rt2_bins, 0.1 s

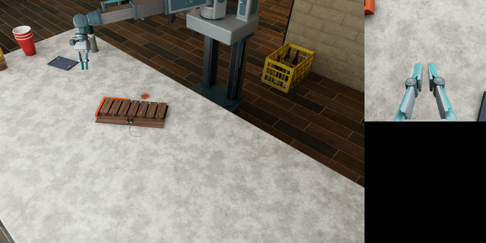R 853 -195 68, 37 39 -84, 60 -80 -10, 10. Base. Camera 1465 1122 936, -52 -51 -68, -70 72 0

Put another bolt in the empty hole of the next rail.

0 130 109 128 119 136 126 228 128 128 128
